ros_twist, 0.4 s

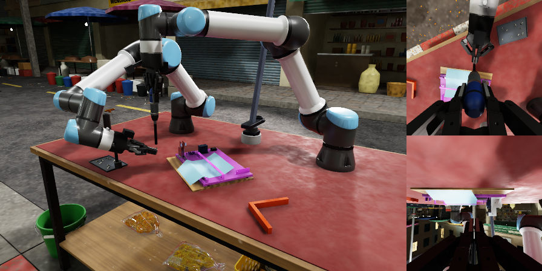R 577 -139 100, -80 46 -39, -50 -87 0, 2. L 557 -126 306, 0 0 -100, -38 -92 0, 29. Camera 1262 600 482, -77 -55 -31, -58 81 0

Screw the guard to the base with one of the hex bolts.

right_twist: {linear: {x: 0.000, y: 0.000, z: 0.000}, angular: {x: 0.00, y: 0.00, z: 0.00}}
right_gripper: {position: 0.000}
left_twist: {linear: {x: -0.004, y: -0.001, z: -0.028}, angular: {x: 0.00, y: 0.00, z: 0.00}}
left_gripper: {position: 0.000}
